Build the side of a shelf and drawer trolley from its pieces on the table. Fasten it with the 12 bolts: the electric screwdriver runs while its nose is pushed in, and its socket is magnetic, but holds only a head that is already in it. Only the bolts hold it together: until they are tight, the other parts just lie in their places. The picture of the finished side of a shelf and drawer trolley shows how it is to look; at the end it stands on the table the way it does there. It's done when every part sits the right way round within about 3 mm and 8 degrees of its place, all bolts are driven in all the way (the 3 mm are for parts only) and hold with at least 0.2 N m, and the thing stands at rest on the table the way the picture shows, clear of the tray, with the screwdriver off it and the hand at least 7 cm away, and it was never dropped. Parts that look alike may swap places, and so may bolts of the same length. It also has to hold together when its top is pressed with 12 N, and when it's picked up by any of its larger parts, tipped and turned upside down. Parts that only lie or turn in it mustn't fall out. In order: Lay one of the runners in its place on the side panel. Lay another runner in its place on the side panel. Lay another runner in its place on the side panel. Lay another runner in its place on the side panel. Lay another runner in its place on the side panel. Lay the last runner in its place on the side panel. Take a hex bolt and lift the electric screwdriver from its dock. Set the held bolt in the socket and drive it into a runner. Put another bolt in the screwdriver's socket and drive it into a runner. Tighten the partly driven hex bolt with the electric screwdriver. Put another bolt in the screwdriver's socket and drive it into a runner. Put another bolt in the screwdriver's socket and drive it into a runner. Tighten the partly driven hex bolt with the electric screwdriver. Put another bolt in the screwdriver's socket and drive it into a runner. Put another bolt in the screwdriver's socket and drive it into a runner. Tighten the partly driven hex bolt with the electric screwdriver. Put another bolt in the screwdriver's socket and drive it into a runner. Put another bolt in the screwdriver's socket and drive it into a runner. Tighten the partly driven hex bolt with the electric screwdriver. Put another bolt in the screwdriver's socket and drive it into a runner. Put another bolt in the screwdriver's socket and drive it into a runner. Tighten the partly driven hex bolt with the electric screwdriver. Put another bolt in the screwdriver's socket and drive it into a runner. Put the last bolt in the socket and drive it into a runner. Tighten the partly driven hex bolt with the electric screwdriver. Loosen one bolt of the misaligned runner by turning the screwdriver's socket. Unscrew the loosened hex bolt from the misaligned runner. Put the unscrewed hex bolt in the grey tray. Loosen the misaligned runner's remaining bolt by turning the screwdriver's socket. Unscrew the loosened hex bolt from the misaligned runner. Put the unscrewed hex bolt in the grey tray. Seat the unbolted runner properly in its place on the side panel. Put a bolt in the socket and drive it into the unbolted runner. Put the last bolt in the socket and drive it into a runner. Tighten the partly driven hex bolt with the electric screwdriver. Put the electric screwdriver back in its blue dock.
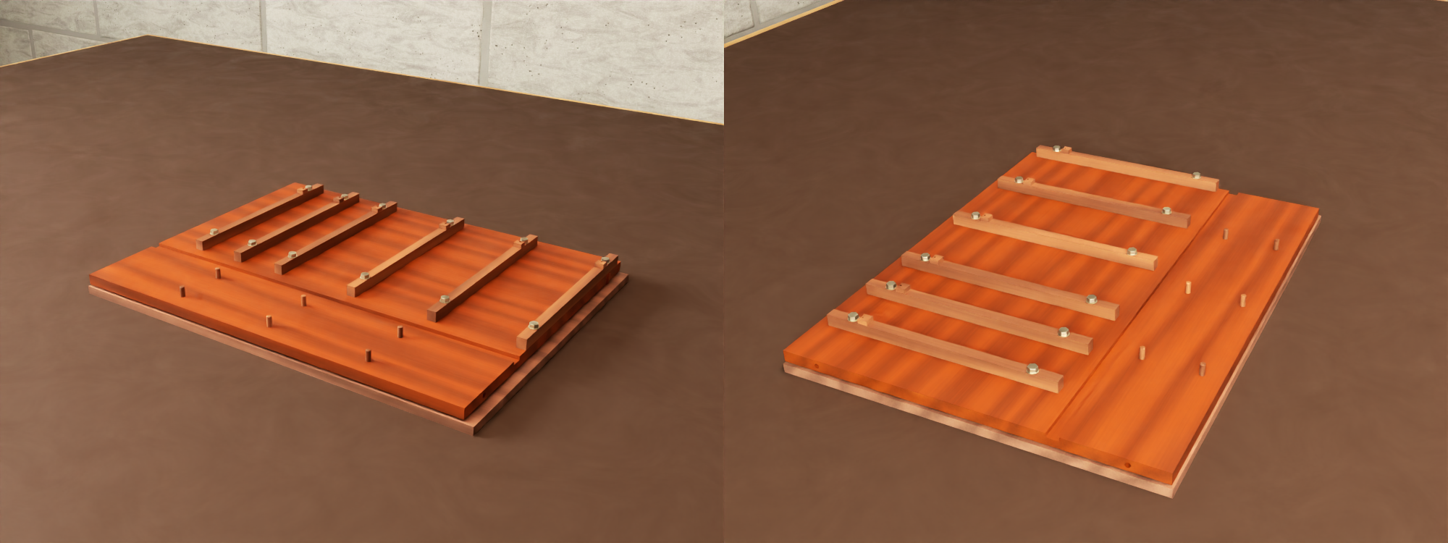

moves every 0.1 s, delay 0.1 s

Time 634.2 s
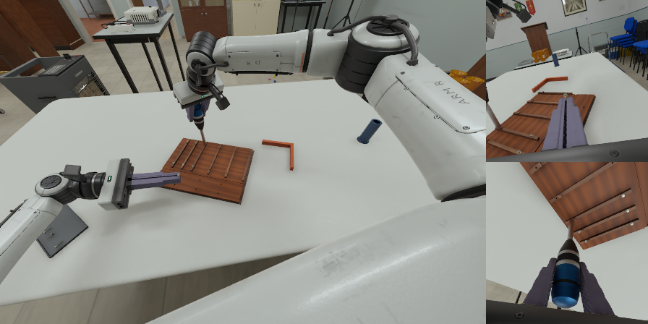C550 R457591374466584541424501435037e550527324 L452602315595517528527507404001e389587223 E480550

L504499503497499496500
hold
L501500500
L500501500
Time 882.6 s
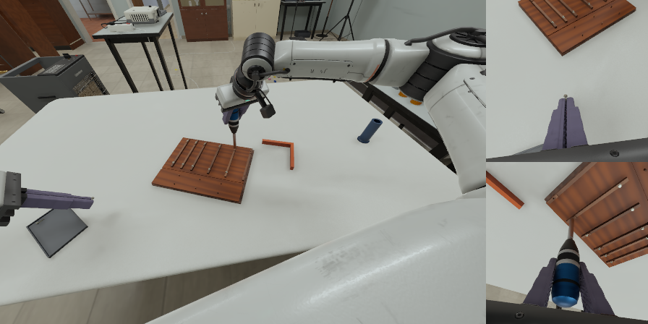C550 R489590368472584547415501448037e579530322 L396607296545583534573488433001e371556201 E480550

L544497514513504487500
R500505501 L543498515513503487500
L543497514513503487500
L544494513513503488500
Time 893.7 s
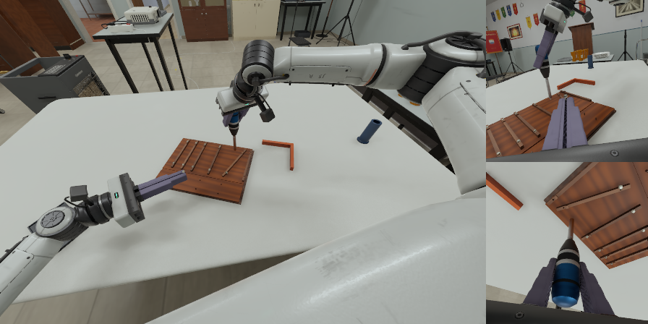C550 R489592368472584547415501448037e580531322 L456602316580512559560500420001e388589205 E480550

hold
R503502499501500503500
R508498497503500508500
R512498496504500512500
R514500496505500514500
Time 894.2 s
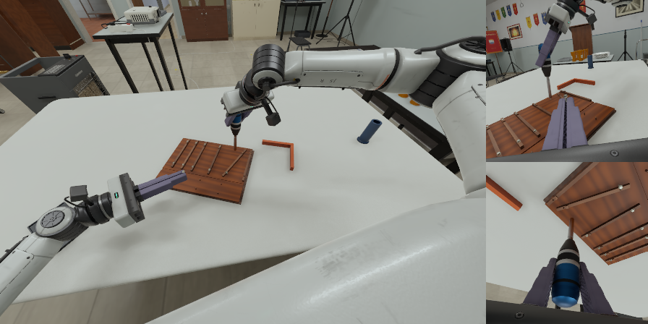C550 R491591367465580549415496447037e585532321 L456602316580512559559500420001e388589205 E480550

R514500496505500514500
R513500496505500514500
R512500496505500513500
R510499496505500511500
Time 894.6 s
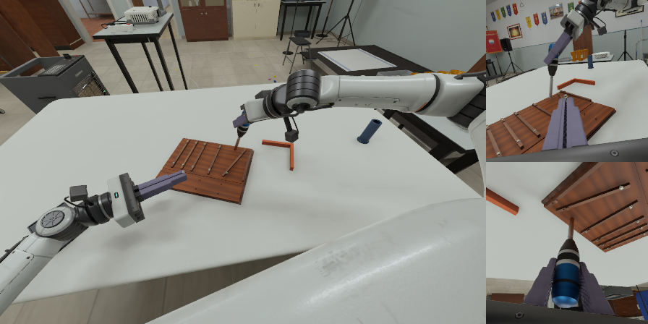C550 R497592365450567554418481447037e601538313 L456602316580512559559500420001e388589205 E480550

R506494497503500507500
R501487499
R498488497499500497500
R497493493497500491500
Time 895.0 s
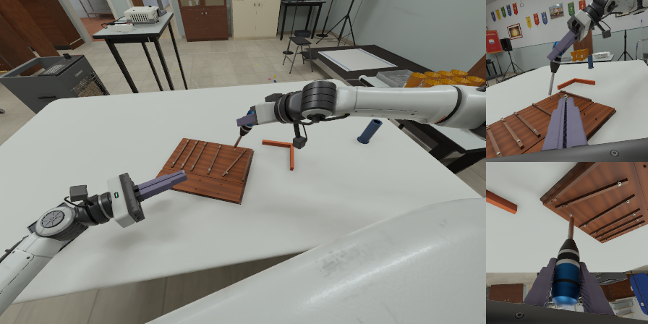C550 R500589364445561556419477446037e609540307 L456602316580512559559500420001e388589204 E480550

R496495491495501487500
R494495489493501484500
R494495489493500484500
R496495489494500485500
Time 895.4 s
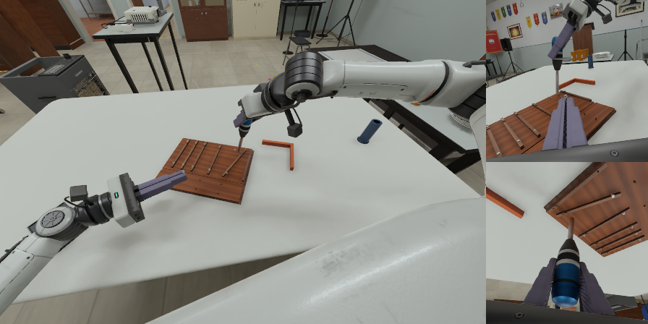C550 R498587359460576551415490448037e600535314 L456602316580512559560500420001e388589204 E480550

R497501491496500489500
R498508495498500494500
R499509498499500497500
hold
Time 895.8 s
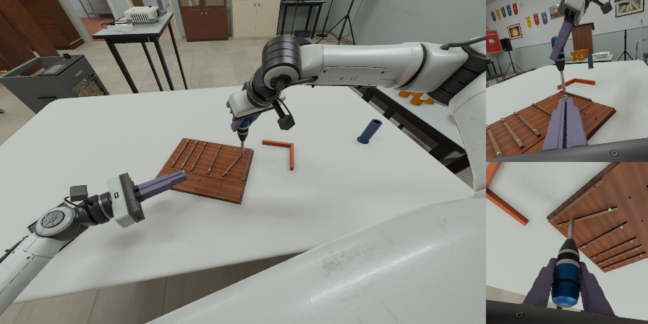C550 R497589356472584547414500448037e589530319 L456602316580512559560500420001e388589204 E480550

hold
hold
hold
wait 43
R500493500
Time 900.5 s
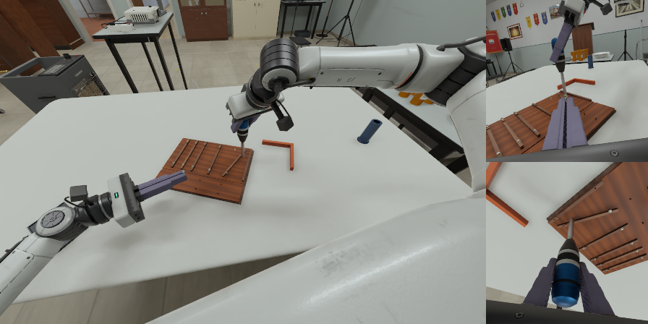C550 R497589356472584547414500448037e589530319 L456602316580512559560500420001e388589204 E480550

R499486498
R494488489
R489496478e491493503
R490505480501501500500
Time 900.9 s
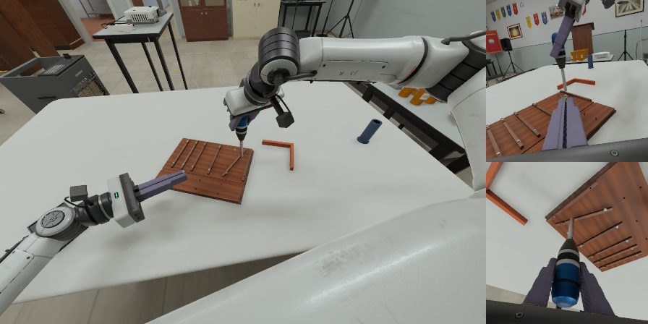C550 R495586353472584547414500448037e588529319 L456602316580512559559500420001e388589204 E480550

R495512489
R499511495
R500503499
R500499500
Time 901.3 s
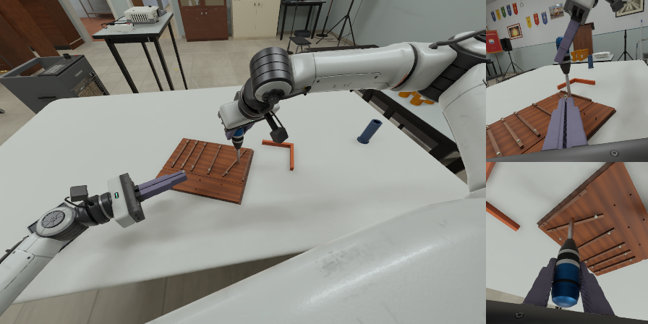C550 R493590348472584547414501449037e585529320 L456602316580512559560500420001e388589204 E480550

hold
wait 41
R500501500
R500506499
R499509500
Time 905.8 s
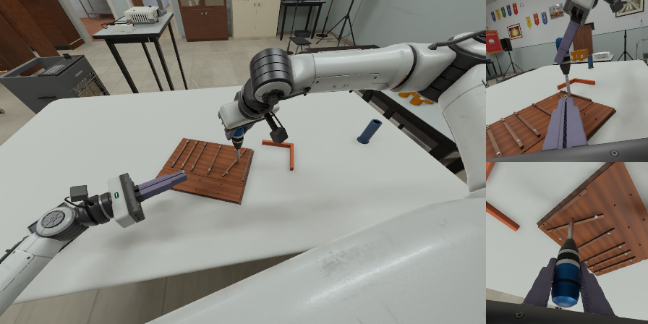C550 R493590348472584547414501449037e585529320 L456602316580512559560500420001e388589204 E480550

R496505502
R494501504
R493499505
R493499504
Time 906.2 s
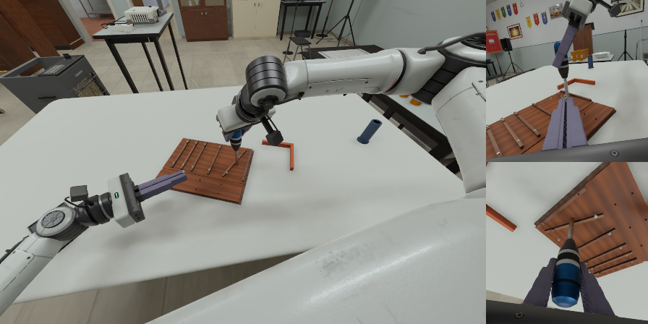C550 R491593349472584547414501449037e583531321 L456602316580512559560500420001e388589204 E480550

R494498503
R495498503
R496498503
R497497501
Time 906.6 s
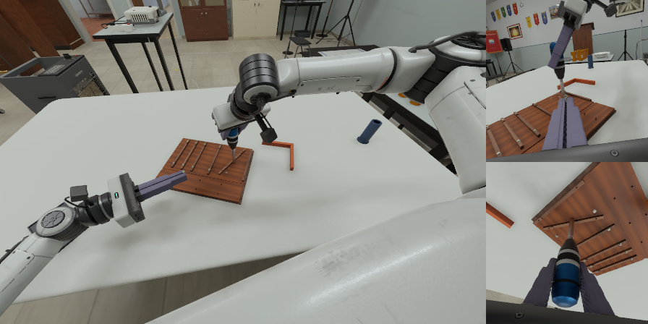C550 R489592351472584547414501449037e580531322 L456602316580512559560500420001e388589204 E480550

R500495499
R502491499
R502487500
R501487500
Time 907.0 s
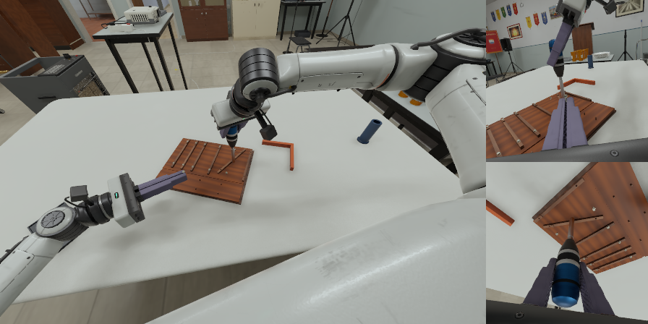C550 R489590351472584547414501449037e580530322 L456602316580512559559500420001e388589204 E480550

hold
R501498500
hold
hold
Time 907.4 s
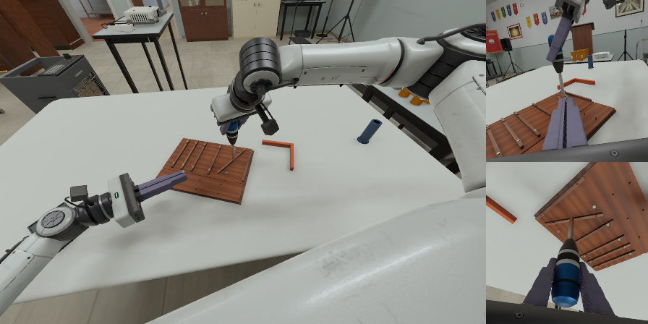C550 R489587351472584547414501449037e581529322 L456602316580512559560500420001e388589204 E480550

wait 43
R499498498500501500500
R497497494500503500500
R495495488500506500500
R493492482500510500500
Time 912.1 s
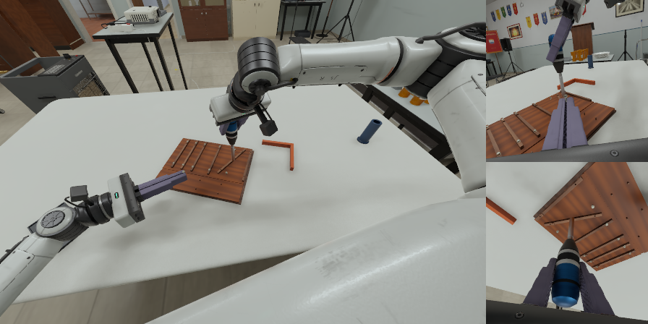C550 R488587350473584548413501451037e579528322 L456602316580512559560500420001e388589204 E480550

R492492478500512500500
R491496478500512500500
R493502483500510500500
R496509490500505500500
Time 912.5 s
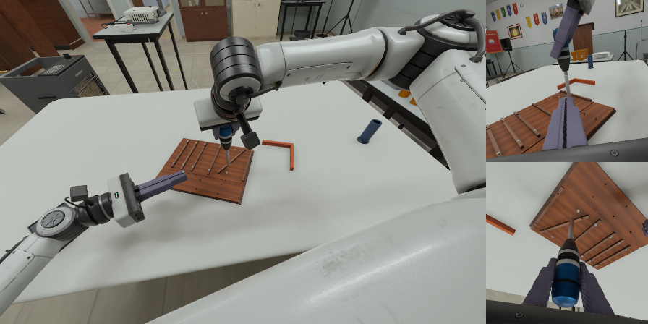C550 R485585341482584552406501466037e569525323 L456602316580512559560500420001e388589204 E480550

R499511496500502500500
R500506499
R500501500
hold
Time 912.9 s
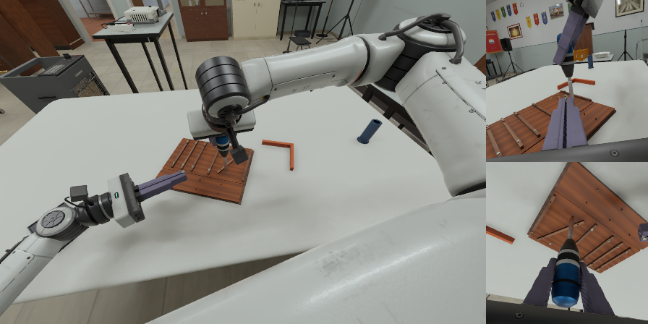C550 R484589338485584553404501471037e565526324 L456602316580512559560500420001e388589204 E480550

hold
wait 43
R500500499
R499502499
R499502499
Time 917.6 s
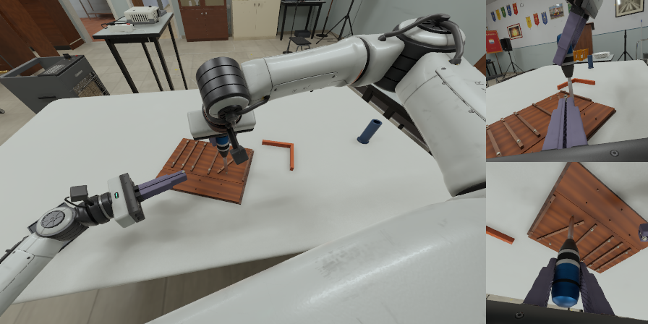C550 R484589338485584553404501471037e565526324 L456602316580512559559500420001e388589204 E480550

R500501499
R500501499
R500502500
hold
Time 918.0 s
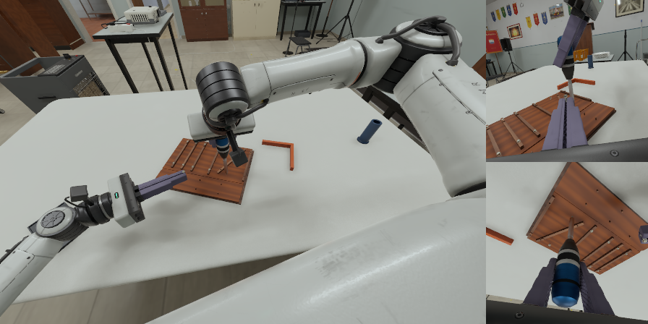C550 R484590338485584553404501471037e564527324 L456602316580512559560500420001e388589204 E480550

hold
R500501499
hold
hold
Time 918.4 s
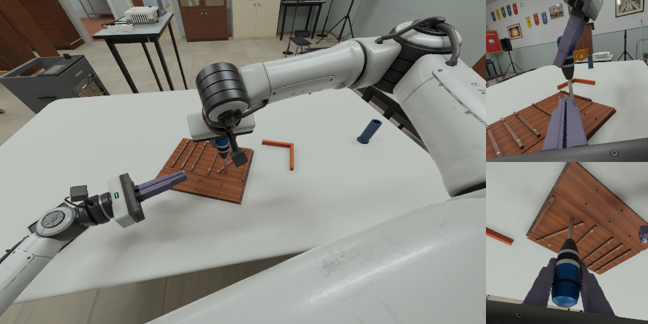C550 R484590338485583553404501471037e564527324 L456602316580512559560500420001e388589204 E480550

hold
hold
hold
hold
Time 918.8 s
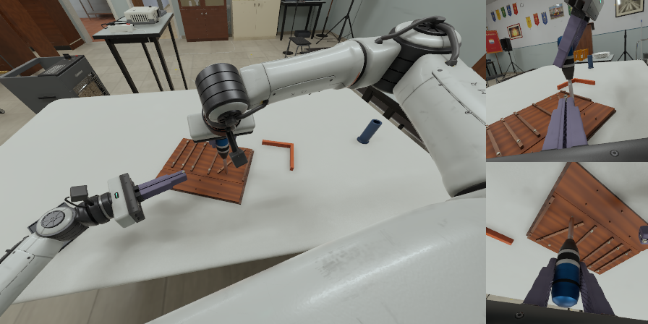C550 R484590338485583553404501471037e564527324 L456602316580512559560500420001e388589204 E480550

hold
hold
hold
hold
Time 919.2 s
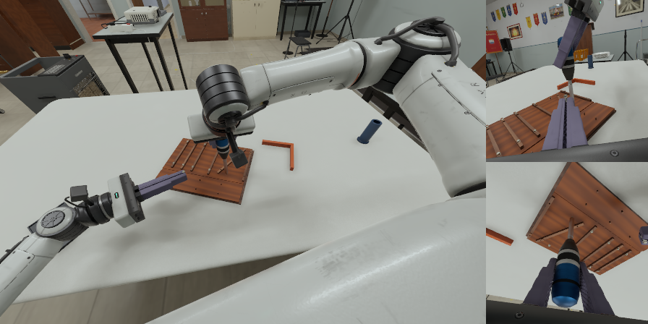C550 R484591338485583553404501471037e564527324 L456602316580512559559500420001e388589204 E480550

hold
hold
hold
hold
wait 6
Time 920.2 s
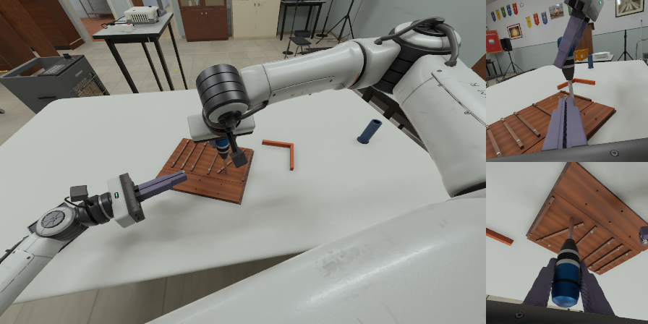C550 R484591338485583553404501471037e564527324 L456602316580512559560500420001e388589204 E480550

hold
hold
hold
hold
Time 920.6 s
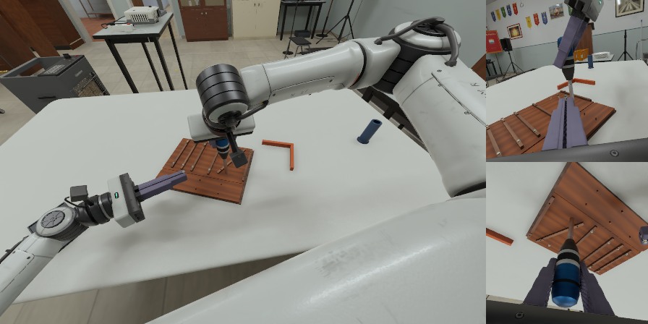C550 R484591338485583553404501471037e564527324 L456602316580512559560500420001e388589204 E480550

hold
hold
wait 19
R500501500
R500503500
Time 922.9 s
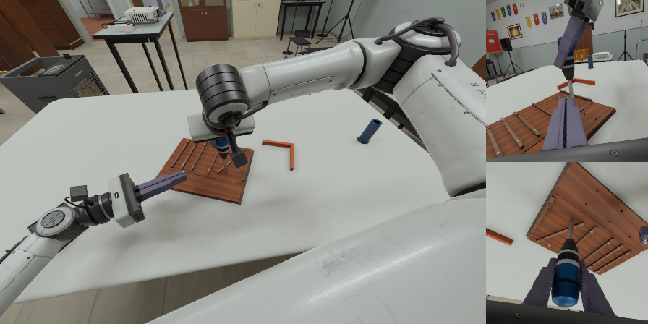C550 R484591338485583553404501471037e564527324 L456602316580512559560500420001e388589204 E480550

R500505500
R500506500
R500506500
R500506500
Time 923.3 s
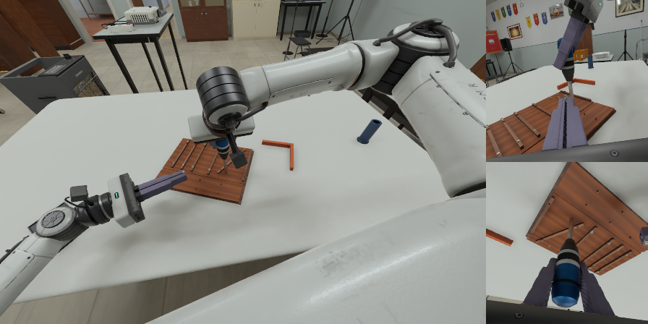C550 R484591338485584553404501471037e564528325 L456602316580512559560500420001e388589205 E480550

R501506500
hold
hold
hold
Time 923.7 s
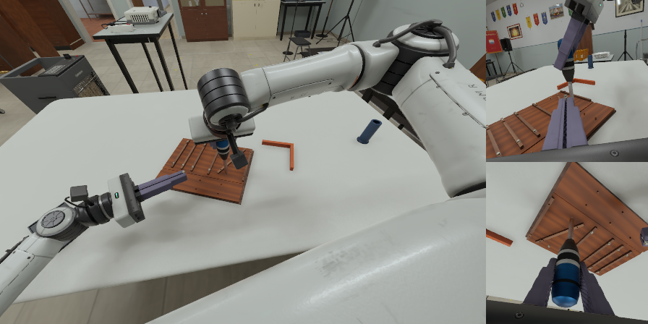C550 R484592338484583553404500471037e564528325 L456602316580512559560500420001e388589205 E480550

hold
hold
hold
R500505501
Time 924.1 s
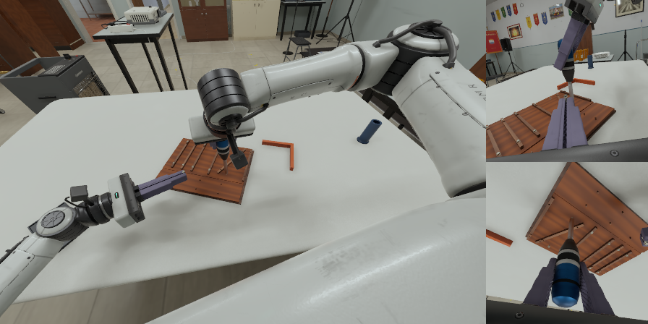C550 R484592338484583553404500471037e564528325 L456602316580512559559500420001e388589205 E480550

hold
hold
hold
hold
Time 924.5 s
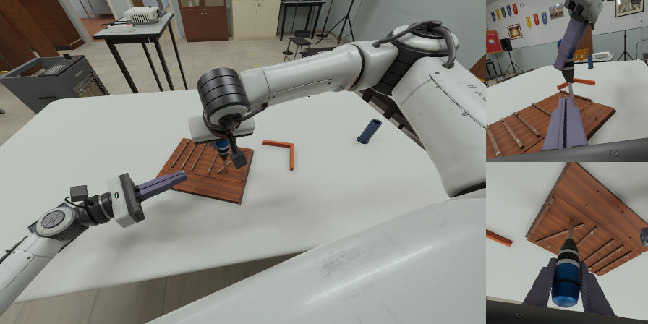C550 R484592339485584553404501471037e564528325 L456602316580512559559500420001e388589205 E480550

hold
hold
hold
hold
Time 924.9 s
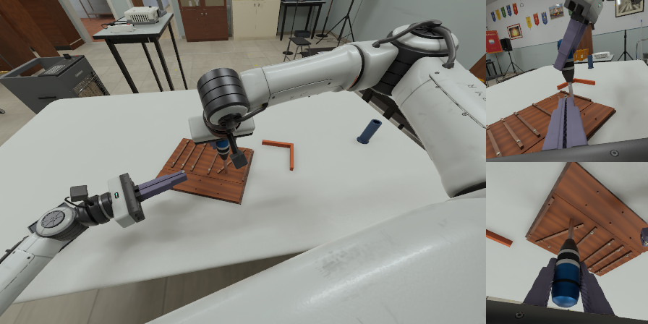C550 R484592339485584553404501471037e564528325 L456602316580512559559500420001e388589205 E480550

hold
hold
hold
hold
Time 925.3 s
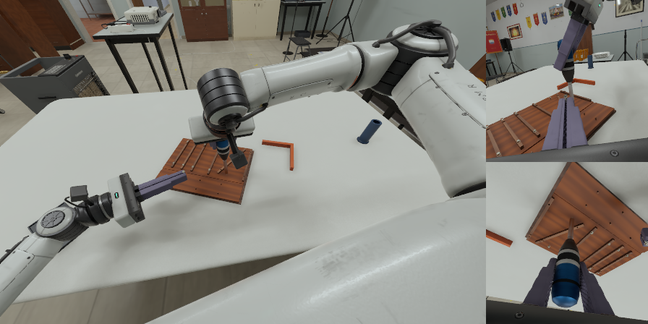C550 R484592339485584553404501471037e564528325 L456602316580512559560500420001e388589205 E480550

hold
hold
hold
hold
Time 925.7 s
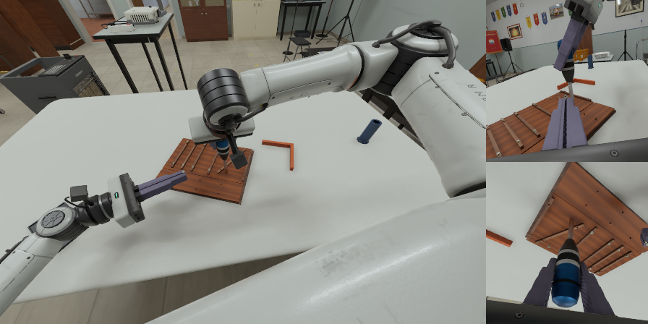C550 R484592339485584553404501471037e564528325 L456602316580512559560500420001e388589205 E480550

hold
hold
hold
hold
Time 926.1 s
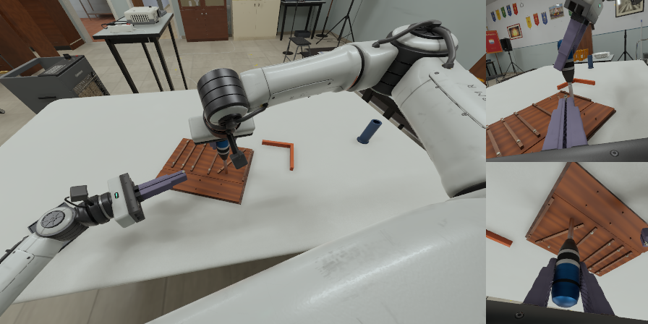C550 R484592339485584553404501471037e564528325 L456602316580512559560500420001e388589205 E480550

R501504500
R501504500500501500500
hold
hold
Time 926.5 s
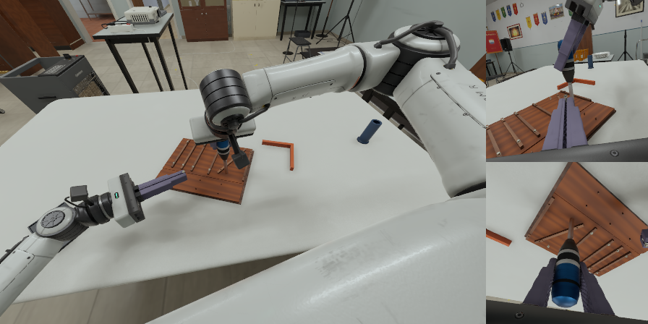C550 R484592338483584552405500469038e565528324 L456602316580512559559500420001e388589205 E480550

hold
hold
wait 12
R500504500
R499505500
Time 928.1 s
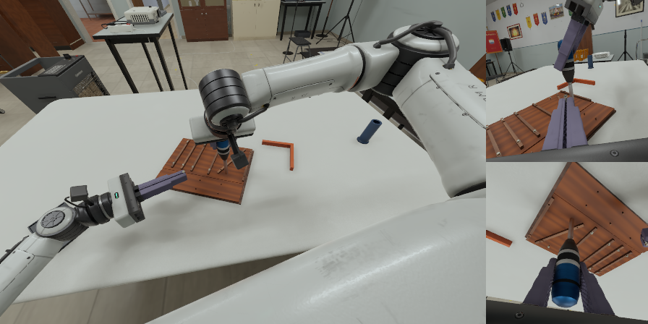C550 R484592339484584553404500471038e565528325 L456602316580512559559500420001e388589205 E480550

hold
hold
hold
hold
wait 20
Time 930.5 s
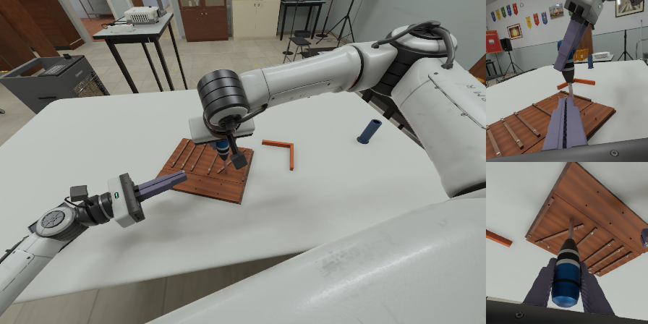C550 R484592339485584553404501471038e564528325 L456602316580512559559500420001e388589205 E480550

hold
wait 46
R500504500
R501502500
R501500500
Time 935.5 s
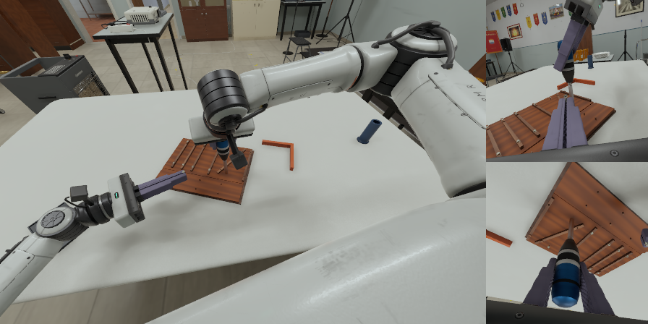C550 R484592339485584553404501471038e564528325 L456602316580512559560500420001e388589205 E480550

R501500500
R501500500
hold
hold
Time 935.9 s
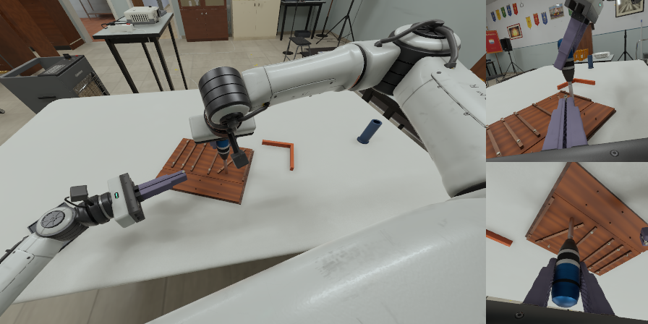C550 R484592338484584553404500471038e565528324 L456602316580512559559500420001e388589204 E480550

hold
hold
hold
hold
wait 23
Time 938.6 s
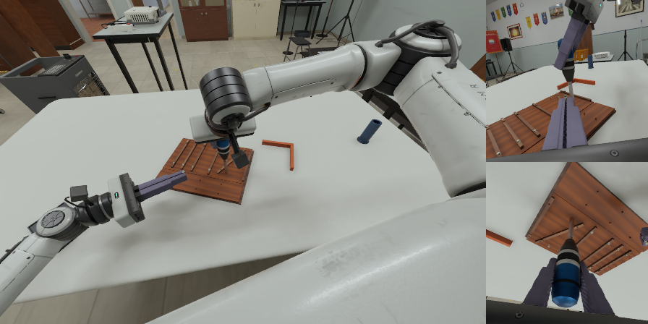C550 R484592338484583553404500471038e565528324 L456602316580512559559500420001e388589204 E480550

hold
hold
hold
hold
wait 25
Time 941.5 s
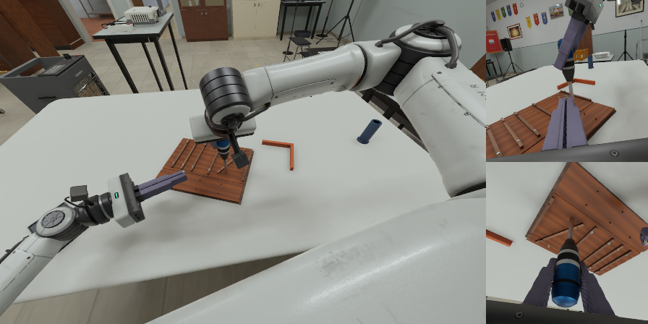C550 R484592338484583553404500471038e565528324 L456602316580512559560500420001e388589204 E480550

hold
hold
hold
hold
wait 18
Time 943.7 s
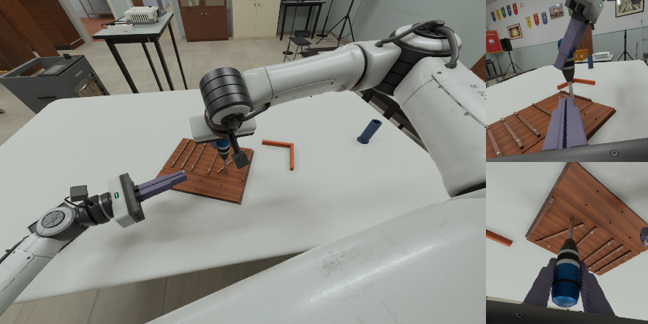C550 R484592338484583553404500471038e565528324 L456602316580512559560500420001e388589204 E480550

hold
hold
hold
hold
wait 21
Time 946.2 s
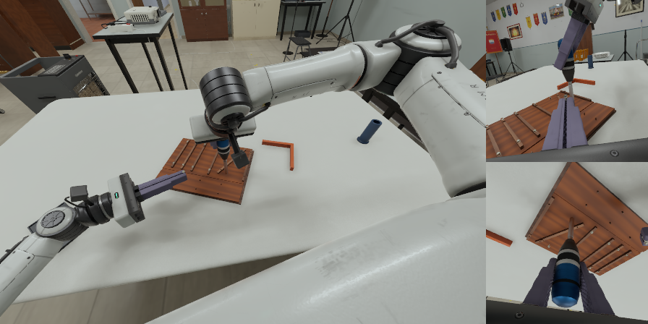C550 R484592338484583553404500471038e565528324 L456602316580512559560500420001e388589204 E480550

hold
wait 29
R499500500500496500500
R498501499500491500500
R498501499500489500500
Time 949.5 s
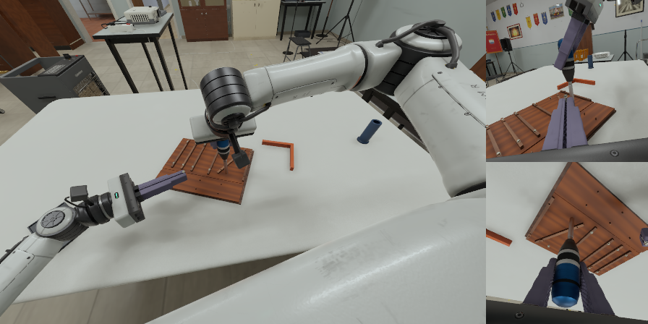C550 R484592338483583552405500469038e566528324 L456602316580512559560500420001e388589204 E480550

R498501499500489500500
R498501500499489500500
R498500500500488500500e512498497
R498500499500488500500
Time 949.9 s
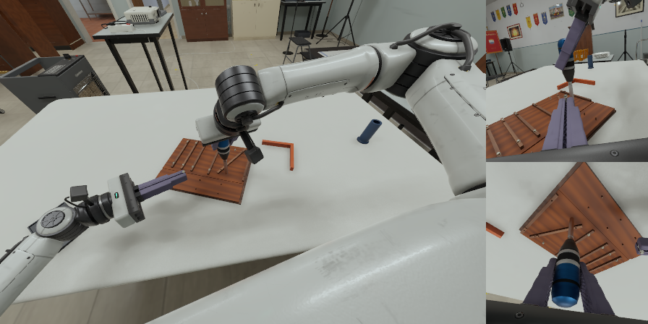C550 R483592338474584548412500453038e572529324 L456602316580512559559500420001e388589204 E480550

R498500499500489500500
R498501499500489500500
R499501499500489500500
R499501499500489500500
